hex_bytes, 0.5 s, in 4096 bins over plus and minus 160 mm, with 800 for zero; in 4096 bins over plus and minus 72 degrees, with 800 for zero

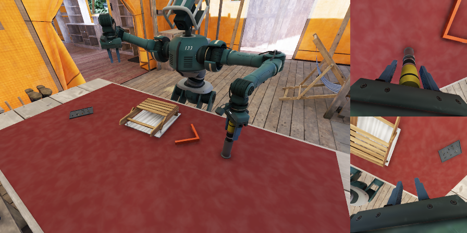R -370 259 982, 0 100 0, -98 0 -18, 32. L 233 451 518, 0 100 0, -18 0 98, 60. Base. Camera 598, -1 57 82, 100 2 0

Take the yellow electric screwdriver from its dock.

800800800800800800B587FF7FF849800800800746800800800
